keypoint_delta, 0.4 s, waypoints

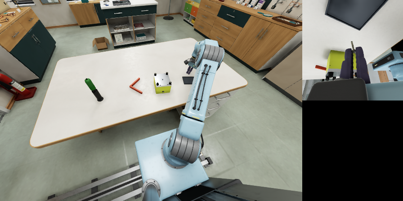R 309 548 680, -25 94 -23, 70 1 -72, 6. Base. Camera 1408, 0 81 58, 100 0 0

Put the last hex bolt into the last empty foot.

R451492510509478430510478452
